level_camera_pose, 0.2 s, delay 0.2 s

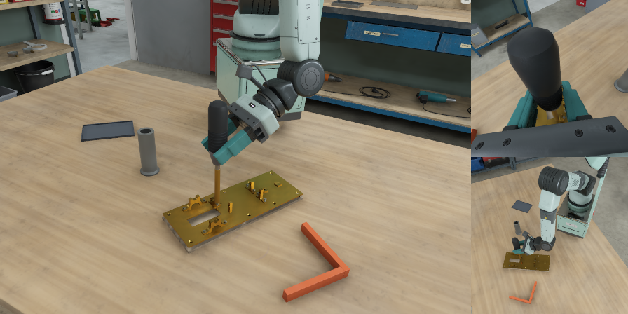R -25 346 576, -73 53 -43, -51 -1 86, 41. Camera 506, 2 53 85, 100 -4 0
R494587394427553457449499586041

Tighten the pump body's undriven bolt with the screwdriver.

R494587394427553457449499586001
